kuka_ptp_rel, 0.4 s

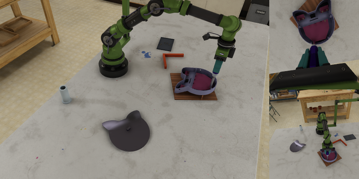R joints -4 43 -1 56 -28 96 -24, 545 38 182, 2 0 -100, 2 100 0, 28. Camera 542 -841 811, -31 64 -70, 90 44 1

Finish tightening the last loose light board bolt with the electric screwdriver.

PTP_REL {A1 0.06, A2 -0.01, A3 0.13, A4 1.21, A5 0.57, A6 -1.56, A7 0.70}
GRIP(0.0)
